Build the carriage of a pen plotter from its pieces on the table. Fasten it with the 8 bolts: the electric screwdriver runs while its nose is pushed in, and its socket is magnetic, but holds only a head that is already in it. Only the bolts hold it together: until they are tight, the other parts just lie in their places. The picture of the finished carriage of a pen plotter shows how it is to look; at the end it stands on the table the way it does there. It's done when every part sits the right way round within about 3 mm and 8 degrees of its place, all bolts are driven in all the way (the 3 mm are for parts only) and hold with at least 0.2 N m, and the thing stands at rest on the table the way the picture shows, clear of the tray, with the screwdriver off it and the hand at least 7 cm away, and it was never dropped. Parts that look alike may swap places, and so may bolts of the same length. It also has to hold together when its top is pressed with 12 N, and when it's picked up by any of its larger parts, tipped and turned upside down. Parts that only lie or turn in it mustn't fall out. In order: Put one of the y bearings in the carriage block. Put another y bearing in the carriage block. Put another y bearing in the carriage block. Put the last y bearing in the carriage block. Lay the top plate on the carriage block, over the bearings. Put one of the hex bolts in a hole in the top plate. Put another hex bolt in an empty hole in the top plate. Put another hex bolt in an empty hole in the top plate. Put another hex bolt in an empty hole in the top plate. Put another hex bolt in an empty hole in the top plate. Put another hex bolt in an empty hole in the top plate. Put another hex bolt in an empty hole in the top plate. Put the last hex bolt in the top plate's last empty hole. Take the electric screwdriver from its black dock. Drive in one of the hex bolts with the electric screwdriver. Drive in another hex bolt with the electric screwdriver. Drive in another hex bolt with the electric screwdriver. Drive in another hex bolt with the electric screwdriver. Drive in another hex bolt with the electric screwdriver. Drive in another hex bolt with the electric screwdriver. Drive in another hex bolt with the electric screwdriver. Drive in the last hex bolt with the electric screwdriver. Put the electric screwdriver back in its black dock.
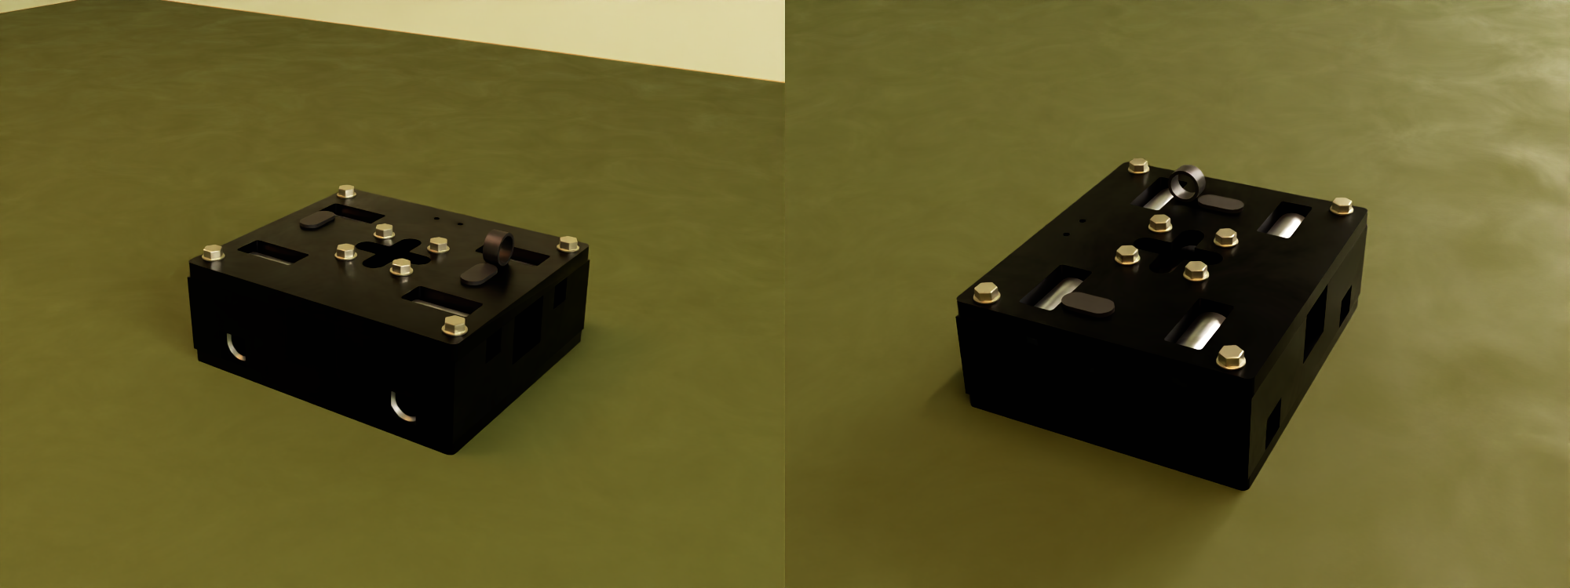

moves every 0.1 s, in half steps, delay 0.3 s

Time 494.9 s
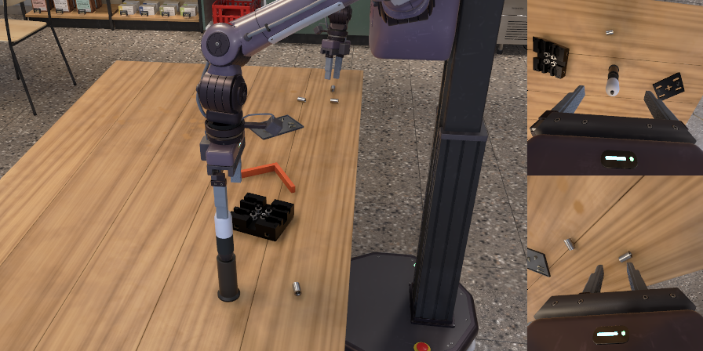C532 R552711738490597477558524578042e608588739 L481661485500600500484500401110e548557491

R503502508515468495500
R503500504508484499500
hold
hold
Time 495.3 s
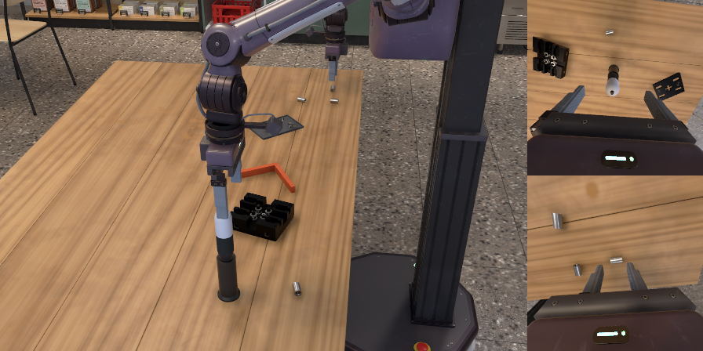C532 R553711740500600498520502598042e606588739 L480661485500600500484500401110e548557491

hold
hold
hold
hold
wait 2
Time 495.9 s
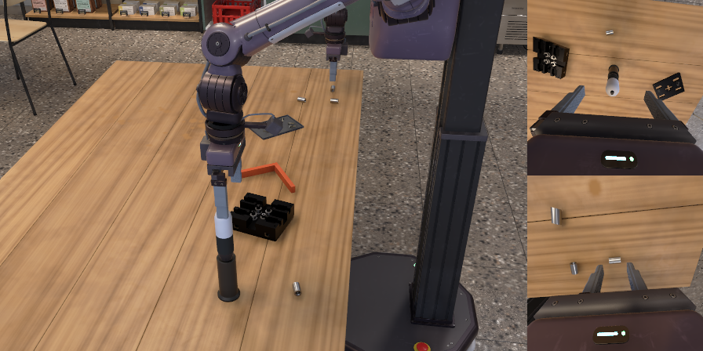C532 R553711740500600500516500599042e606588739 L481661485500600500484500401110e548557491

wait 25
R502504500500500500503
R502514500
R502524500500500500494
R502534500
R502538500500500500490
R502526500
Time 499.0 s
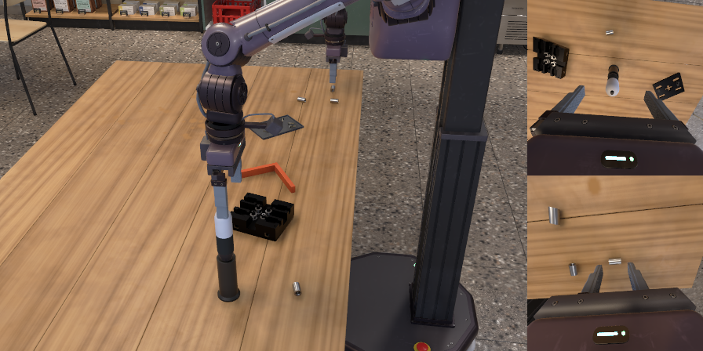C532 R553714740500600500516500599045e604588740 L481661485500600500484500401110e548557491

R502512500
R502504498
hold
hold
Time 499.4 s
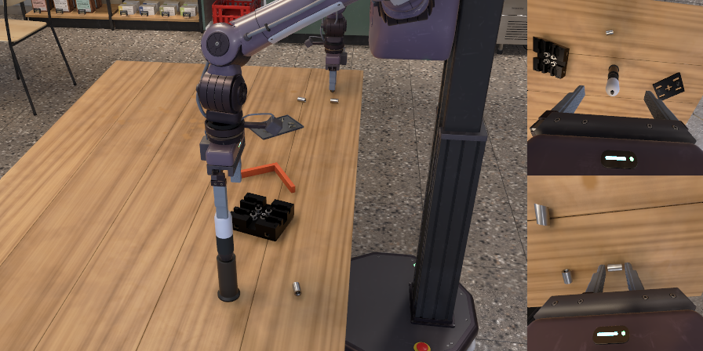C532 R553720740500600500516500599035e599591741 L480661485500600500484500401110e548557491

R502498500500500500465
hold
hold
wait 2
R500500500
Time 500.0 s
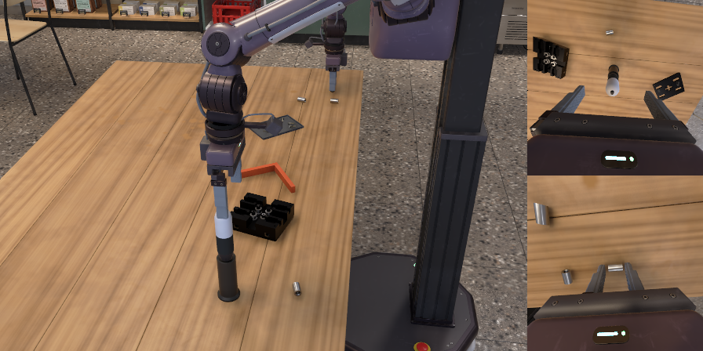C532 R553721740500600500516500599035e599591741 L481661485500600500484500401110e548557491

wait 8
R502498500
R502484500
R502468500
R502444500
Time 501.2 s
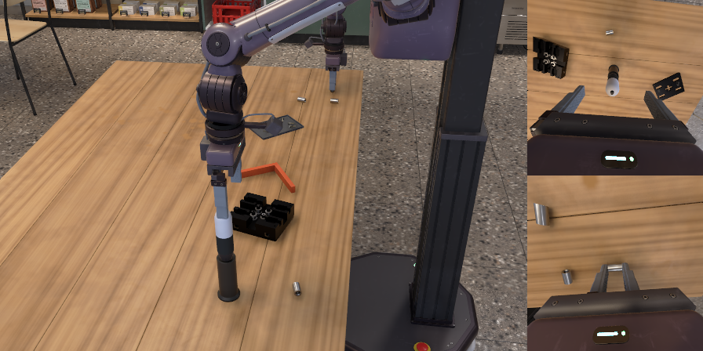C532 R553721740500600500516500599025e599591741 L481661485500600500484500401110e548557491

R504428499
R504436499
R502456500
R500478500
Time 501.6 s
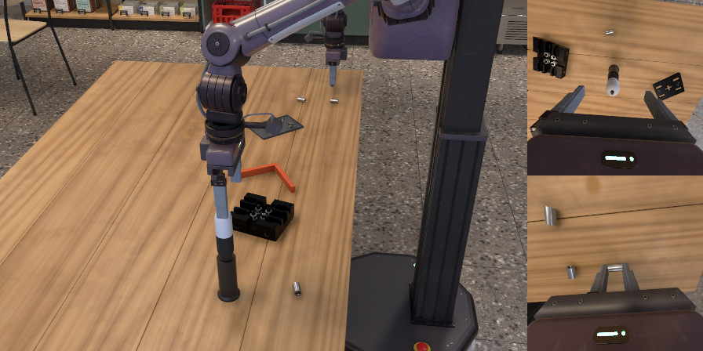C532 R553713740500600500516500599025e604588740 L481661485500600500484500401110e548557491

hold
hold
hold
hold
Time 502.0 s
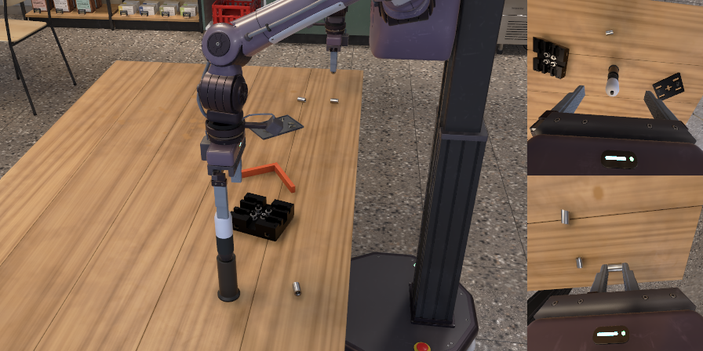C532 R554703740500600500516500599025e610585738 L481661485500600500484500401110e548557491

hold
hold
hold
hold
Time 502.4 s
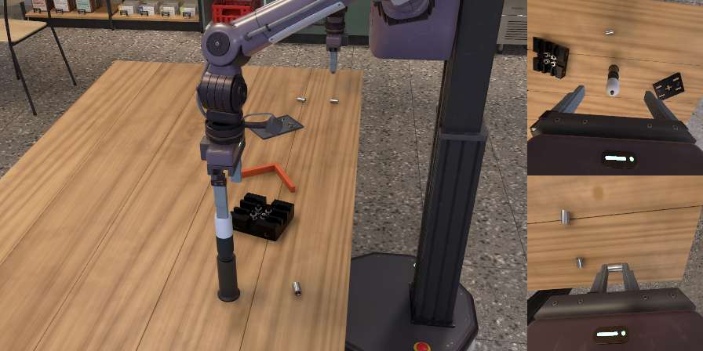C532 R553703740500600500516500599025e610585738 L481661485500600500484500401110e548557491

R502498500
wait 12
L504498499
L504482499
L502460500
L502452502
L504458501
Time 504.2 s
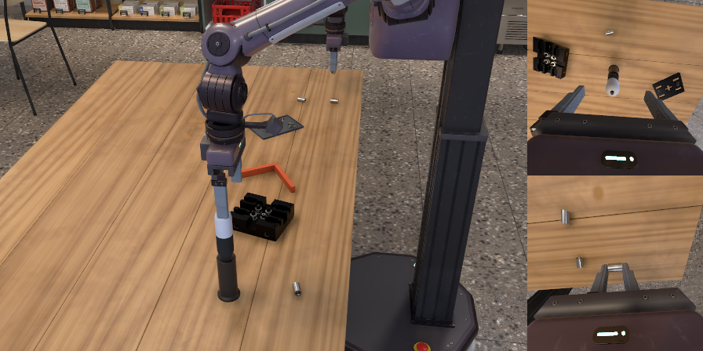C532 R553703740500600500516500599025e610585738 L481661485500600500484500401110e548557491

L504474499
L504490499
L502498500
hold
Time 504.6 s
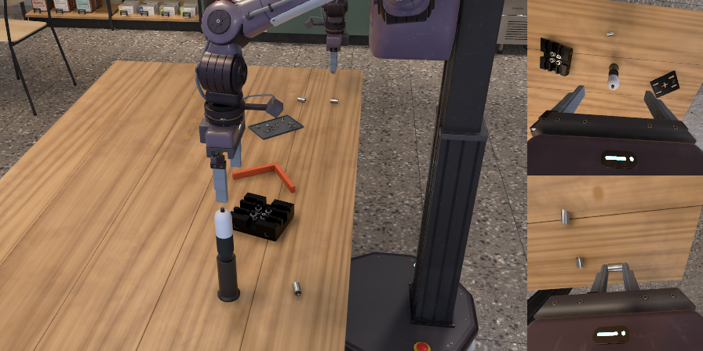C532 R554703740500600500516500599025e610585738 L481652485500600500484500401110e550553492

hold
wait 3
B500502500
B500510500
B500521500
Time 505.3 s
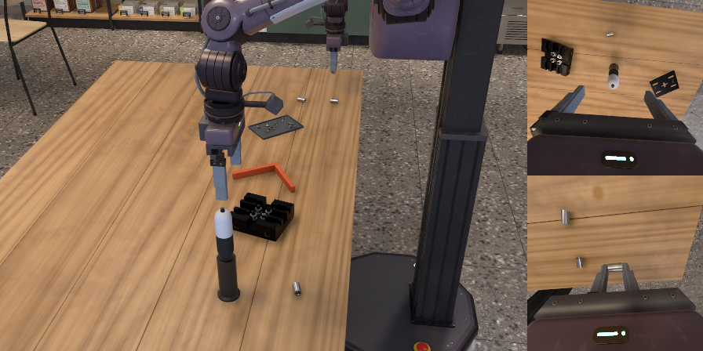C532 R553703740500600500516500599025e610585738 L481651485500600500484500401110e550552493

B500532500
B500541500
B500548500
B500554500
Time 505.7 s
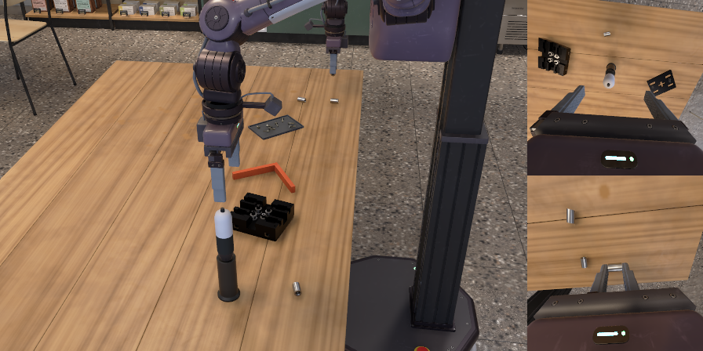C532 R553704735500600499516501599025e610585734 L480651481500600499484499401110e550552488

B499557499
B499559499
B500559500
B500556500
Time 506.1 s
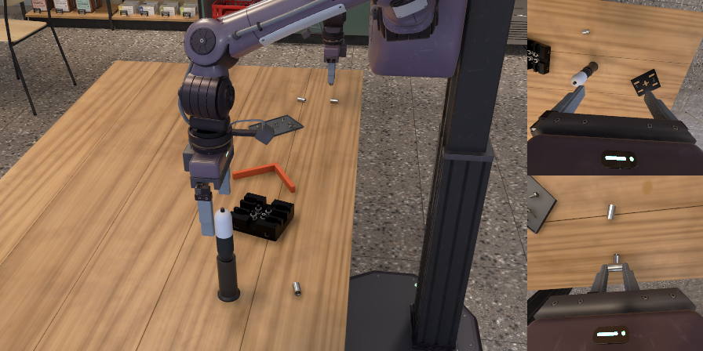C532 R549703712500600500516500599025e606585713 L476652457500600500484500401110e546552468

B500551500
B500545500
B500537500
B500528500
